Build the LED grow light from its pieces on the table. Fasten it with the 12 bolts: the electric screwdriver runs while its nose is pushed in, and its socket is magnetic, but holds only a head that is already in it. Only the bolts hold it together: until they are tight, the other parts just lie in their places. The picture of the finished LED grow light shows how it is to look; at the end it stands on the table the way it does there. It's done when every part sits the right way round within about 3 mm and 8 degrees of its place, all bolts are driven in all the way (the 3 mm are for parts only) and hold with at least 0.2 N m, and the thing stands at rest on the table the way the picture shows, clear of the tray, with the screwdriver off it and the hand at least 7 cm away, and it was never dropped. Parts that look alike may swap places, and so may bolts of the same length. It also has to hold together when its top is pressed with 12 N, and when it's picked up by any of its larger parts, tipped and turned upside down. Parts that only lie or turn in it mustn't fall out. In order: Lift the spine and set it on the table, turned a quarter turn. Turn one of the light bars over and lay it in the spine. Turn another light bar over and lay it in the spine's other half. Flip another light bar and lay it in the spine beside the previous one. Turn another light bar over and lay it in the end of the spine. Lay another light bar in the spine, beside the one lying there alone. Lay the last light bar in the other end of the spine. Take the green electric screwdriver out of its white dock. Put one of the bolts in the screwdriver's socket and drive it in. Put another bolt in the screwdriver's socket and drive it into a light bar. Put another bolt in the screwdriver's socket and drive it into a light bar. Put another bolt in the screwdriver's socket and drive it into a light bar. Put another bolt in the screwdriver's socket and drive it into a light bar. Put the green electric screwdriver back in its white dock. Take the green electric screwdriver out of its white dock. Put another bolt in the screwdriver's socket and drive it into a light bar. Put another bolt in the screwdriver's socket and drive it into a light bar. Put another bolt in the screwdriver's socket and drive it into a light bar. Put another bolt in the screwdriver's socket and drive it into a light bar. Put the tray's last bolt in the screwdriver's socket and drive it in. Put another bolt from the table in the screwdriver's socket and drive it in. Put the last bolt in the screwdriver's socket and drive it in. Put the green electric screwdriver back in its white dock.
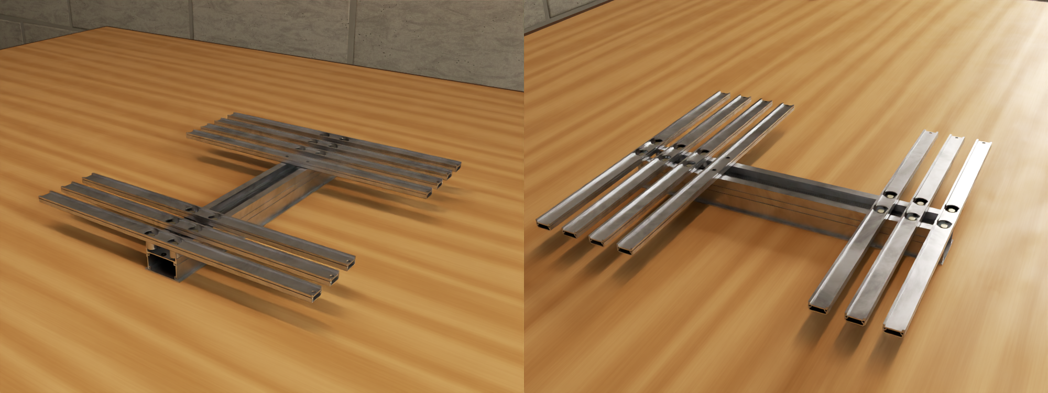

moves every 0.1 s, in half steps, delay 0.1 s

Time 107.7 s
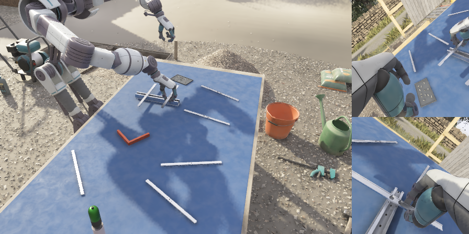C536 R495725609502600500596498471010t521542653i533573654m509572655e395623540 L490669708500600500416500554013t524466633i526419636m509446593e419607828

R498520500501498496500
R500514500
R502510500500500498500
R502508500
R500506500
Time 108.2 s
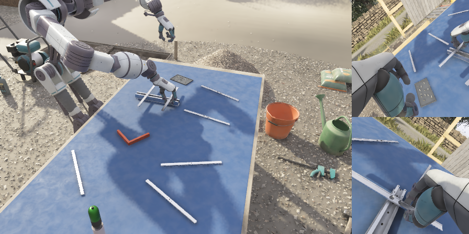C536 R495729609504600501596497472010t521542653i533573654m509572655e394626540 L490669708500600500416500554013t524466633i526419636m509446593e419607828

R498504498
hold
R500502500
hold
hold
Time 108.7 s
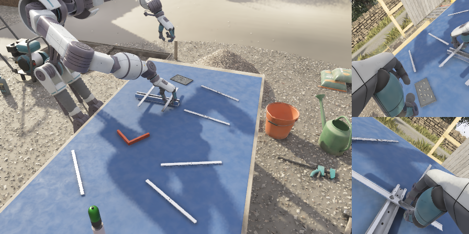C536 R495729609504600501596496472010t521542653i533573654m509572655e394626540 L490669708500600500416500554013t524466633i526419636m509446593e419607828

hold
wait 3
Rt500511497m499494498
Rt500505499i500497499m500497499
Rt500499500i500501500m501500500
Rm500501500
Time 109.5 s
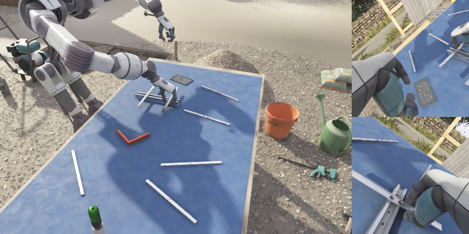C536 R495729609504600501596496472012t521541653i534573654m510572655e394626540 L490669708500600500416500554013t524466633i526419636m509446593e419607828

Ri500501500
Rt500500499i500501500m500501500
Rt500498500i500502500m500502500
Rt500495500i500505500m500507499
Rt500495500i500505500
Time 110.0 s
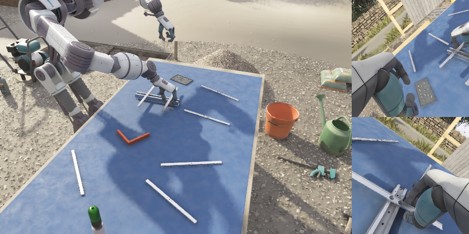C536 R495729609504600501596496472021t521537653i534577654m509578654e394626540 L490669708500600500416500554013t524466633i526419636m509446593e419607828

Rt500497500
Rt501500500
Rt500501500i500501500
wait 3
R500498500
R500494500
R500484500
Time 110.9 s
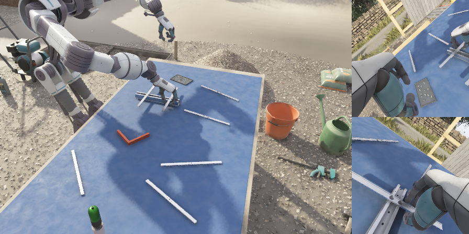C536 R495729609504600501596496472024t521536653i534580655m509581654e394626540 L490669708500600500416500554013t524466633i526419636m509446593e419607828

R498476500e499480496
R498464500
R500454500
R500452500
R500458502e497472493
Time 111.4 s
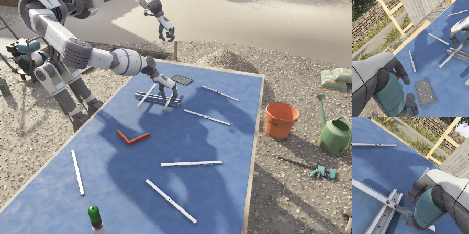C536 R495719609504600501596496472024t521536653i534580655m509581654e393621538 L490669708500600500416500554013t524466633i526419636m509446593e419607828

R500472500
R502488500
hold
hold
hold
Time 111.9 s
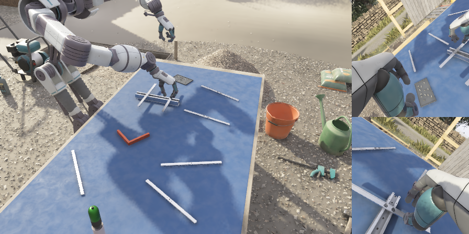C536 R495716609504600501596496472024t521536653i534580655m509581654e393618538 L490669708500600500416500554013t524466633i526419636m509446593e419607828

hold
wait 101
B502497500
B506492500
B511486500
B515480499
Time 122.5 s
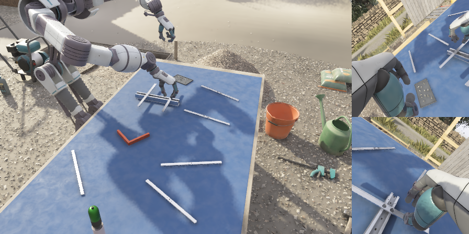C536 R496716606504600500596496472024t521536653i534580655m509581654e394618535 L490669706500600500416500554013t524466633i526419636m509446593e420607824

B519475499
B523470499
B526467500
B528464500
B529462499
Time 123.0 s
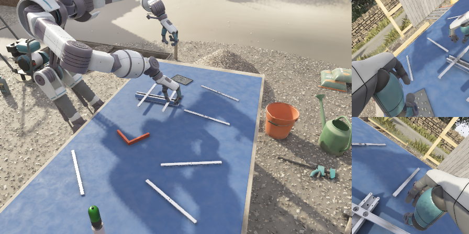C536 R503716585504600501596496472024t521536653i534580655m509581654e400618517 L498669685500600500416500554013t524466633i526419636m509446593e427607806

B530461499
B530461499
B529462500
B527465499
B525468499
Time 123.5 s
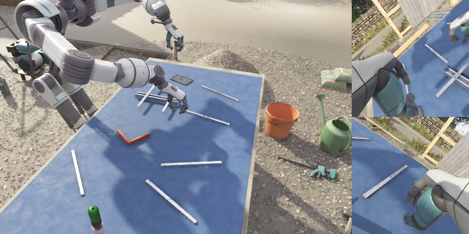C536 R511717563504600501596497472024t521536653i534580655m509581654e408618494 L506669663500600501416499554013t524466633i526419636m509446593e436607783

B522471499
B519475500
B515480500
B511486500
B506492500
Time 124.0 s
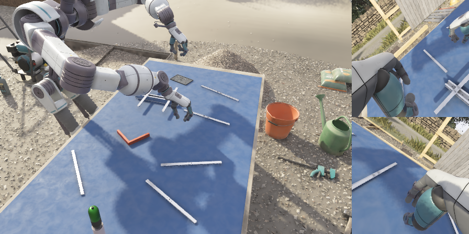C536 R516717549504600501596497471024t521536653i534580655m509581654e413618480 L511669649500600501416499555013t524466633i526419636m509446593e441607769

hold
hold
hold
hold
hold
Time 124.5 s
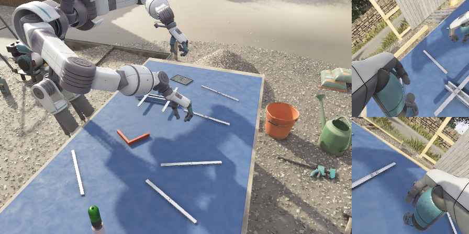C536 R516716549504600501596496471024t521536653i534580655m509581654e413618479 L511669649500600500416500555013t524466633i526419636m509446593e441607768

hold
hold
hold
hold
hold
